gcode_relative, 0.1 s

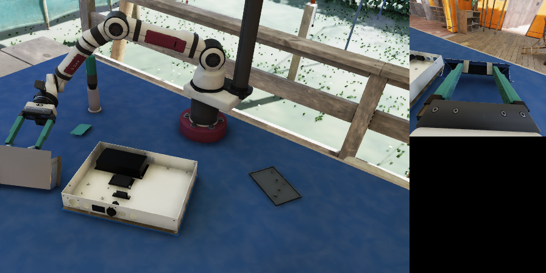R 518 -266 108, 85 46 -26, 48 -88 1, 71. Camera 969 546 768, -71 -39 -58, -54 84 9

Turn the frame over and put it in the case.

G91 G1 X-4.2 Y-2.7 Z-3.8 A-0.3 B0.6 C0.0 S66.0
